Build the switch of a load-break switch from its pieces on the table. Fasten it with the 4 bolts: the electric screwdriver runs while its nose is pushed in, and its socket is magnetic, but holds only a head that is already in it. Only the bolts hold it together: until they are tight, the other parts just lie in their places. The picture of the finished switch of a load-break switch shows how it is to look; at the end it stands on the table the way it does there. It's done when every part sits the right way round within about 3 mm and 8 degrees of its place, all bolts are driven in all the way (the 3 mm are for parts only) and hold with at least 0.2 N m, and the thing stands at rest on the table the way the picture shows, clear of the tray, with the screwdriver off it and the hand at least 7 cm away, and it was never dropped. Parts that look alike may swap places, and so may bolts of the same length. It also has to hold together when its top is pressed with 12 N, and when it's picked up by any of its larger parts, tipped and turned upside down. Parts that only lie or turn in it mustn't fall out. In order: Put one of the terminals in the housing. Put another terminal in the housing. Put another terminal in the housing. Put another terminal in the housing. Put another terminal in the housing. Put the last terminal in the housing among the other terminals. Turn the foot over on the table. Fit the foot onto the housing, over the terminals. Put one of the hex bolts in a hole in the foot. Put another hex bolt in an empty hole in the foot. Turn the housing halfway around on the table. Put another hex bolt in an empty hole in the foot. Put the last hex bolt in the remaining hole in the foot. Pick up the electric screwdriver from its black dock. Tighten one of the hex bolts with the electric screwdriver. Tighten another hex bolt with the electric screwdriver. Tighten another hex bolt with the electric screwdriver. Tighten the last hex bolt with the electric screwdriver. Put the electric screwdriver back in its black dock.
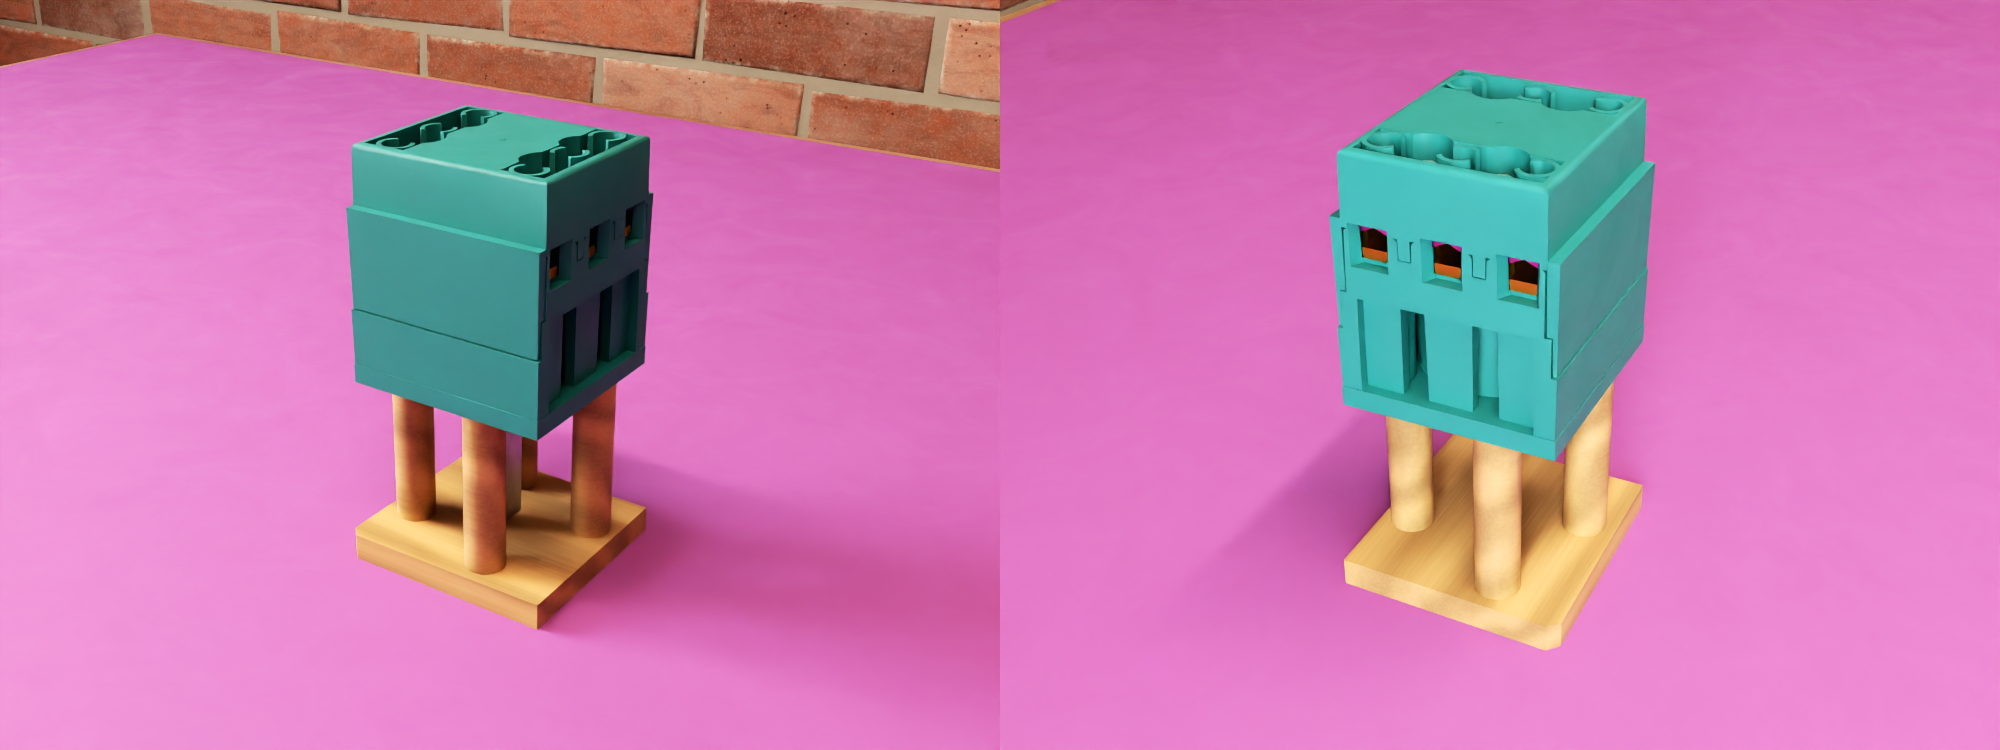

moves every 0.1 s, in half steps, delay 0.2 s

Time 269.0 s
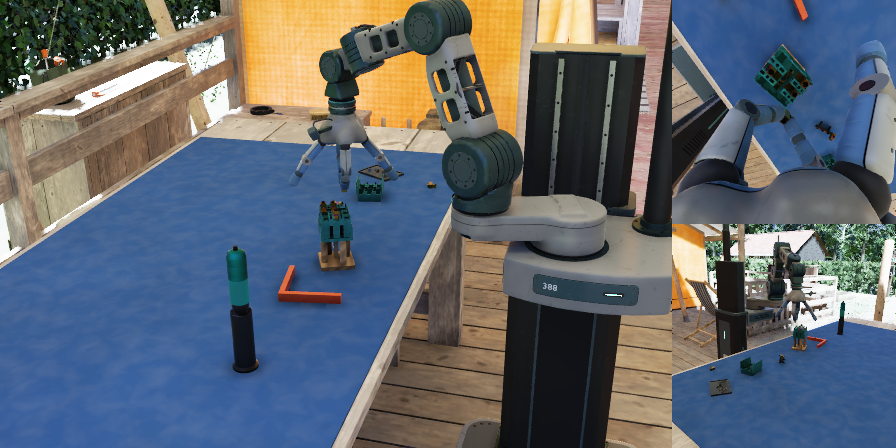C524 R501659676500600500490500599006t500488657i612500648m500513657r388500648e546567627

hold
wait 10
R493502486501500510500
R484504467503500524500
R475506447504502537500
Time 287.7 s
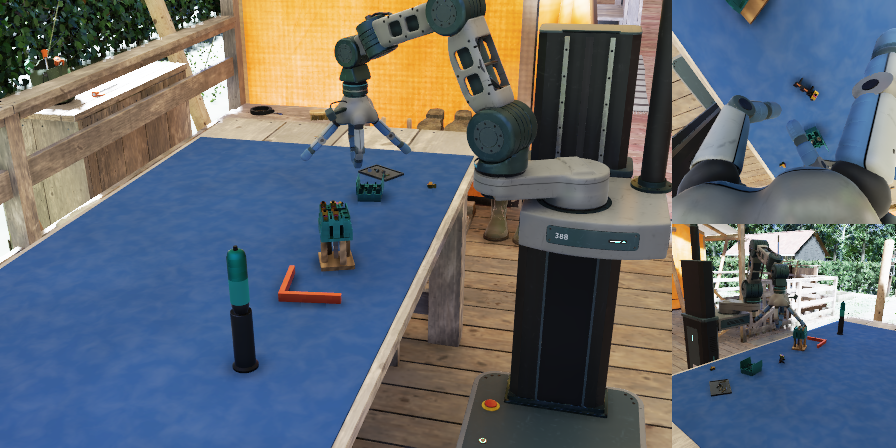C524 R508661716500600500486500599017t500481657i624500638m500518658r376500639e560567674

hold
hold
hold
hold
hold
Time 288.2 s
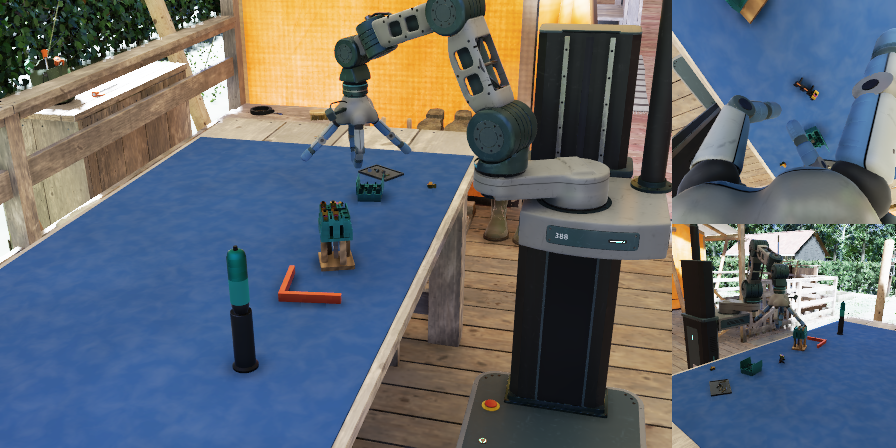C524 R508661716500600500487500599017t500481657i624500638m500518658r376500639e560567674

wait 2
Rt500499501m500501500
R508502510
R519506522t500499500
R533510541m500501500
R544512556
R554512570
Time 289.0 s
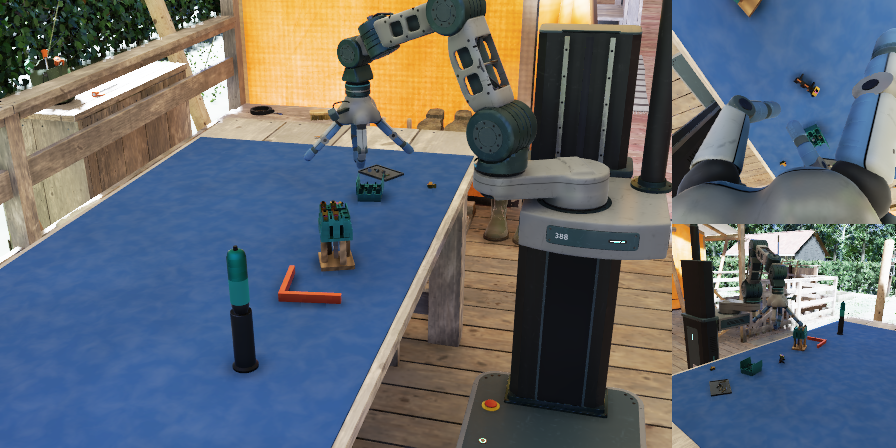C524 R511661719500600500486500599019t500481658i624500638m500519658r376500639e560567675

R561514577
R564514580
R567514579
R564512580
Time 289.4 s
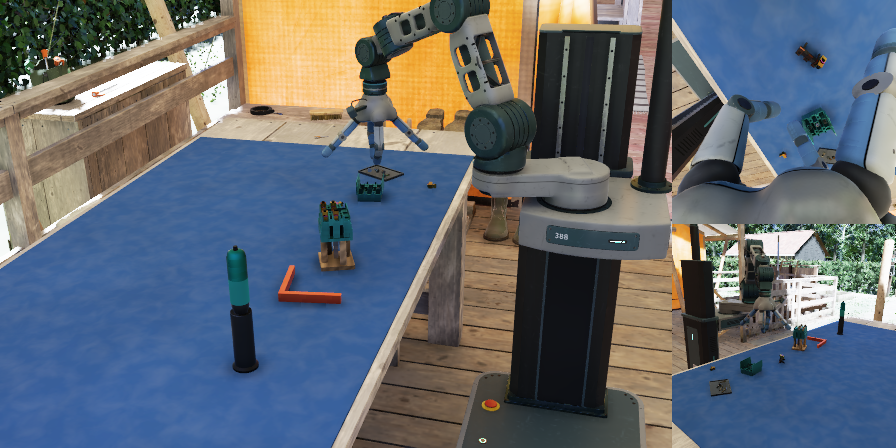C524 R522664734500600500486500599020t500480657i624500638m500519658r376500639e563568683

R562514580
R561516582
R561518582
R561518582
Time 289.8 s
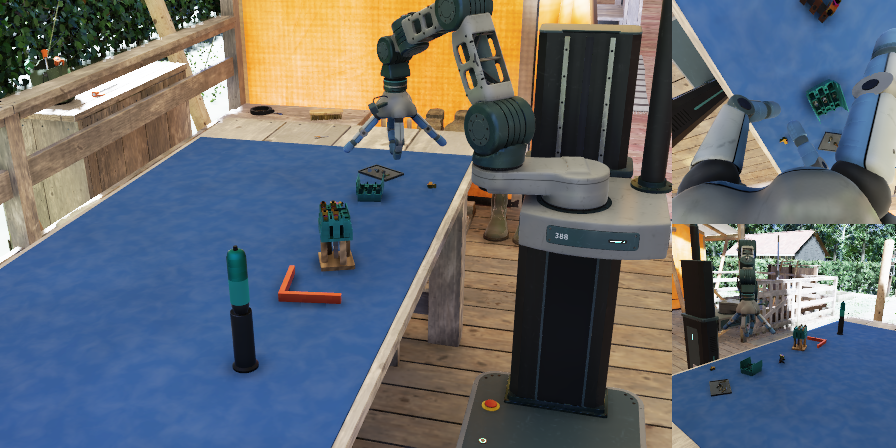C524 R535667751500600500486500599020t500480657i624500638m500519658r376500639e567569693

R563516581
R566514581
R570512579
R567516576
